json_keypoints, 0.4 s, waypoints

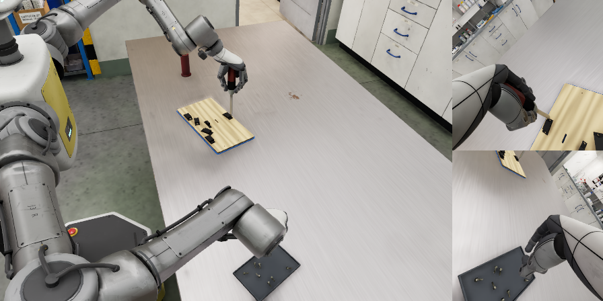R 568 -446 62, 13 -8 -99, 56 83 1, 0, tips 18 39 122, 19 63 124, 6 47 80, -11 43 71. L 662 138 152, -3 1 -100, -97 26 3, 19, tips 15 -30 133, 27 -64 135, 8 -67 134, -11 -46 60. Base. Camera 327 -848 794, 22 70 -67, 95 -30 0
{"right": {"points": [552.1, -436.4, 181.0, 562.5, -454.2, 62.3, 573.6, -437.6, 62.5], "thumb": [17.7, 38.7, 121.9], "index": [19.0, 62.9, 123.8], "middle": [6.3, 46.5, 80.2], "ring": [-10.6, 43.4, 71.1]}, "left": {"points": [665.2, 137.4, 272.4, 642.8, 143.2, 153.0, 680.6, 133.1, 151.8], "thumb": [15.3, -30.2, 133.1], "index": [26.7, -63.9, 134.9], "middle": [8.0, -67.2, 134.0], "ring": [-11.2, -46.2, 60.1]}, "base": [0.0, 0.0, 0.000]}

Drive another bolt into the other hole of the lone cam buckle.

{"right": {"points": [537.4, -502.9, 151.8, 528.5, -507.4, 31.8, 545.2, -495.5, 31.9], "thumb": [18.0, 38.5, 121.9], "index": [18.6, 62.1, 123.6], "middle": [6.2, 46.7, 80.0], "ring": [-10.6, 43.1, 70.5]}, "left": {"points": [665.1, 137.2, 273.6, 649.7, 140.9, 154.1, 673.3, 134.6, 153.3], "thumb": [6.3, -57.1, 123.1], "index": [23.8, -52.7, 130.7], "middle": [6.7, -55.0, 128.1], "ring": [-11.2, -45.4, 60.7]}}
